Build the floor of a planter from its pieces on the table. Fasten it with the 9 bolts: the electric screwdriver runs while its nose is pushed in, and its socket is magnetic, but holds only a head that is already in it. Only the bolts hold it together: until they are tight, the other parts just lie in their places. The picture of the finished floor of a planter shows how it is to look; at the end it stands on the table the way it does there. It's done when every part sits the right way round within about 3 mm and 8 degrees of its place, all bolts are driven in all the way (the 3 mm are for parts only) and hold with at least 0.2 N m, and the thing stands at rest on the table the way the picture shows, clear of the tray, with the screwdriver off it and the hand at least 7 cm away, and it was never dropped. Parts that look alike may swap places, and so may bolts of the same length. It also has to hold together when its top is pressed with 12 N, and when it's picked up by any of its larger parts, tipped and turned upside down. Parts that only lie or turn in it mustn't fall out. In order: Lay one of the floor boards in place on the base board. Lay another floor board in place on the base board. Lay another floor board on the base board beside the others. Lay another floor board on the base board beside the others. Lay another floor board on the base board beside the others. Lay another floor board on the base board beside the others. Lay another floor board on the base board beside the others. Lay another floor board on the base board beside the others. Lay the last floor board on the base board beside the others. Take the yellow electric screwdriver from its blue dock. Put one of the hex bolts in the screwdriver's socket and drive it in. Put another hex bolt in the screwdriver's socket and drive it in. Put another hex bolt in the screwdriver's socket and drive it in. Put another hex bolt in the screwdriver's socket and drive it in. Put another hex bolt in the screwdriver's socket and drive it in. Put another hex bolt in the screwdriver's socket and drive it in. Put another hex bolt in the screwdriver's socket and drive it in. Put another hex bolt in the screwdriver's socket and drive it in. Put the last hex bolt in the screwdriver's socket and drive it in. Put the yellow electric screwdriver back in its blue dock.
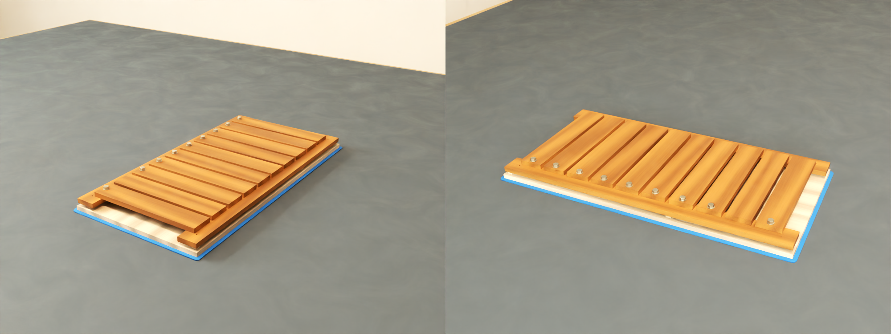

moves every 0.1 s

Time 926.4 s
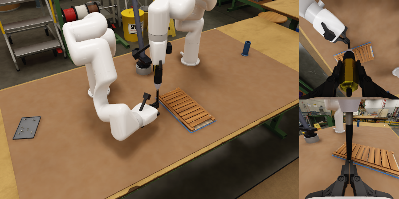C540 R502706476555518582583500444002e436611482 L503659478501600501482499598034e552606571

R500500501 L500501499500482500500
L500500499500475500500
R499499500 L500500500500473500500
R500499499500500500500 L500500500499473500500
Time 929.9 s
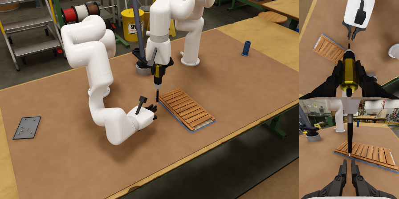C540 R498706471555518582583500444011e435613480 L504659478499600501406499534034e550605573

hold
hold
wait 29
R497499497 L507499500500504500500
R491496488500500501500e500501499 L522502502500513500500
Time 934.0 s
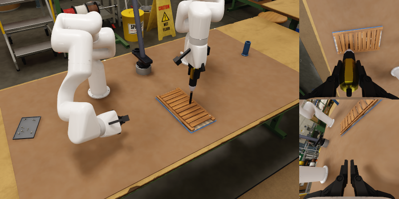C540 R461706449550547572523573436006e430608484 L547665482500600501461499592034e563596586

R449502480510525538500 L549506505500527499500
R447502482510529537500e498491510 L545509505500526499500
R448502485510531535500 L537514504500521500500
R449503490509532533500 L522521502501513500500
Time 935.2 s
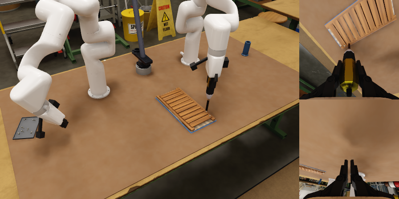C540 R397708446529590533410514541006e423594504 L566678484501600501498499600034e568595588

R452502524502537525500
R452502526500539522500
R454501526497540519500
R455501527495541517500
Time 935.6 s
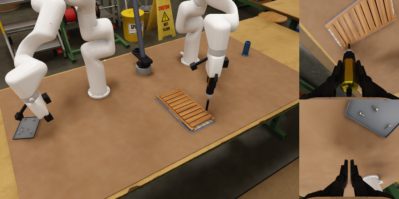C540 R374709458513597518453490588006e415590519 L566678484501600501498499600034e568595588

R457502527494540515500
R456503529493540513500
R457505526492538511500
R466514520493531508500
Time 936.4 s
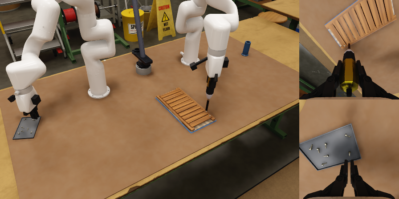C540 R352720472500600500523500597006e412590521 L566678484501600501498499600034e568595588

hold
R500500499
hold
hold
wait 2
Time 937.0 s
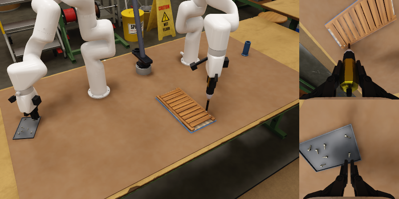C540 R352721472499600500523500597006e412590520 L566678484501600501498499600034e568595588

hold
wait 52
R497502502499501493500
R496504503497501484500 L499499498
R497506500495501483500
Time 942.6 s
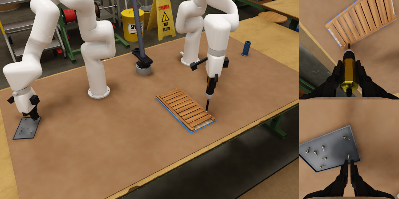C540 R351721472506600499523500597006e413591513 L566678484501600501498499600034e568595588

R498508499496500487500
R500507499498500493500 L500500500
R499505500 L500501499
L499503499
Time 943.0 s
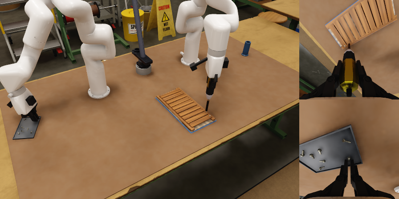C540 R351724472522597495524500597006e410595504 L565679483501600501498499600034e568595587

R500502500 L499503499
hold
hold
R500501500
hold
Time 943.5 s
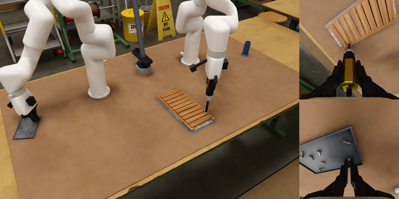C540 R350725472522597495524500597006e410595504 L565680483501600501498499600034e568596587

hold
hold
hold
hold
hold
L500499500
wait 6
R500501500500500500495
L500500500
L500502500
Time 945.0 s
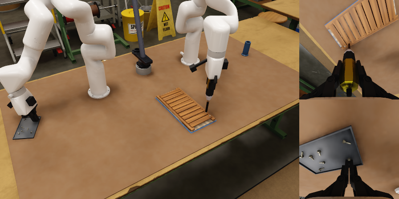C540 R350725472522598495524500597003e410595504 L565680483501600501498499600034e568596587

L500503500
L500503500
L500505500
L500506500
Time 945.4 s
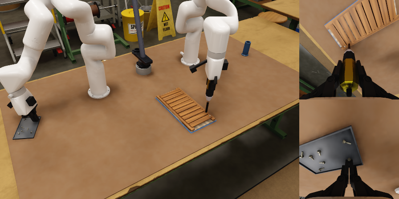C540 R350725472522598495524500597002e410595504 L565681483501600501498499600034e568596586

hold
R500499500
R499495499
R496494497
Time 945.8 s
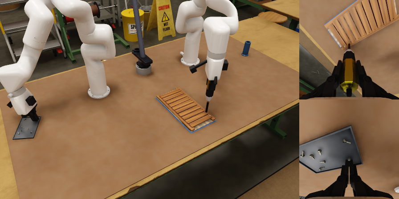C540 R350724472522597495524500597002e410595504 L565681483501600502498498600034e568596586

R492497495
R493502496
R496504499 L500504501
R499504500
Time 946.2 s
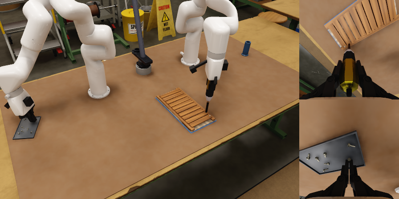C540 R348724470522597495524500597002e410596502 L565681483501600501498499600034e568596586

L501505501
R500501500500500500514
hold
L500505501499500500500
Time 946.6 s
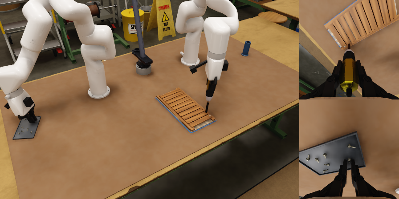C540 R348725470522597495524500597015e410596501 L566681483501600501498499600034e568596586

hold
R501500501501500503489 L500504500
R501501501502500509500
R501502500503500513500 L500505500
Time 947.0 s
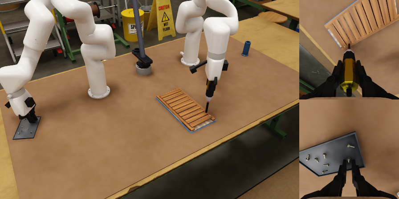C540 R348725471514599496524500597008e411595503 L566681483501600501498499600034e568596586

R501501499504500515500
R502501499504500513500
L501504501
hold
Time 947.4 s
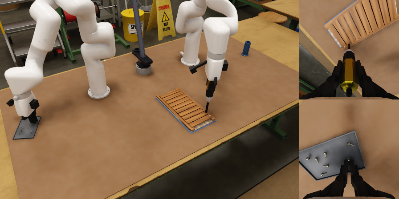C540 R348725470500600500524500597007e415594506 L566682483501600501498499600034e568596586

R500501500 L501505501
hold
hold
hold
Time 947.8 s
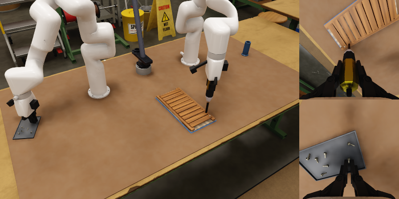C540 R349726470500600500524500597007e415594505 L566682483501600501498499600034e568596586

L500505500
hold
hold
L500505501
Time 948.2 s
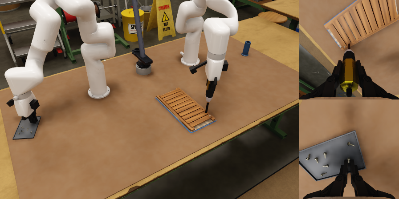C540 R349726470500600500524500597007e415594505 L566682483501600501498499600034e568596586

hold
hold
hold
hold
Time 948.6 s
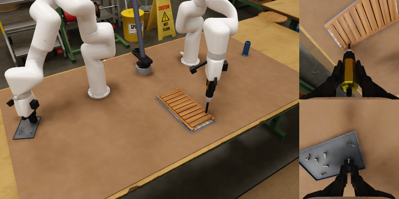C540 R349726470500600500524500597007e415594505 L566682483501600501498499600034e568596586

L500505501
hold
hold
hold
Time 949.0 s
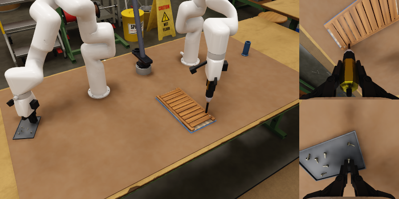C540 R349726470500600500524500597007e415594505 L566682483501600501497499600034e568596586

hold
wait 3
L501505500
hold
hold
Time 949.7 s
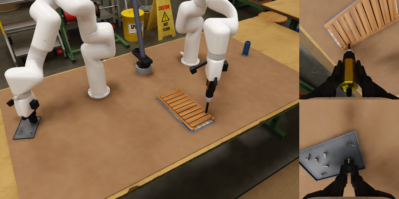C540 R349726470500600500524500597007e415594505 L566682483501600501498499600034e568596586

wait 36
R500500500500500500495
hold
hold
R500500500500500500494
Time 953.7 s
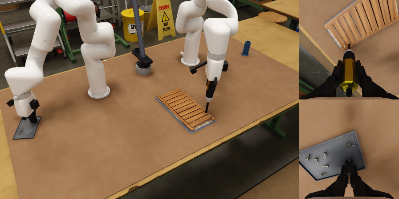C540 R349726470500600500524500597003e415594505 L566682483501600501498499600034e568596586

hold
hold
hold
hold
hold
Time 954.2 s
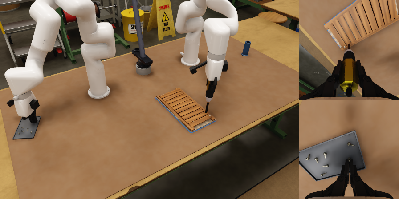C540 R349726470500600500524500597002e415594505 L566682483501600501498499600034e568596586

hold
hold
hold
hold
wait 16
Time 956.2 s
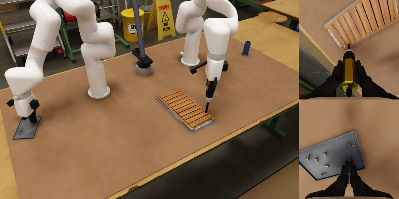C540 R349726470500600500524500597002e415594505 L566682483501600501498499600034e568596586

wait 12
R500499500 L500504501
R500492500e504497507 L499502501
R500485500 L499499501
R500481499 L500499501
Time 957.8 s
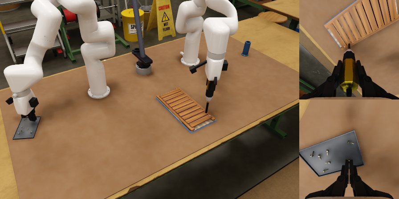C540 R348721470500600500524500597002e416592508 L565682483501600501498499600034e568596586

R500481500500500500500 L500499500
R500481500e497493528 L500498500
R501483501 L500497500
R503482500501499499500 L500494500
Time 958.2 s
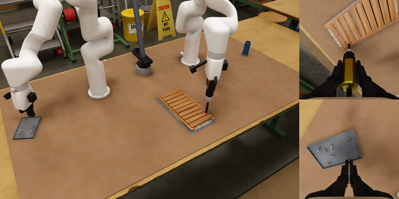C540 R349714470500600500524500597002e416590519 L565682483501600500498500600034e568596587

R508471497503494497500 L499481500
R516460491505486494500 L495467499
R530464488509476490500 L480465498
R542477488513468485500e498499505 L464475498
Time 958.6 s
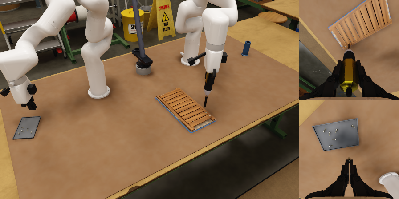C540 R358701467508599510498490600002e431591515 L560671483500600501497499600034e567595588

R548489486514464482500 L453483497
R547495486513464480500 L452487496
R548496485509465477500e401503536 L451491497
R545494486505466474500 L448490497
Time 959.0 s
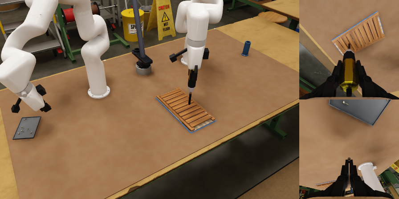C540 R378698461525591533446485583002e407590524 L540666481501600501498499600034e563596585

R546498489502467471500 L449489496
R548501491500467469500 L451490496
R551501491497467468500 L449491495
R552502492495468468500 L448491496
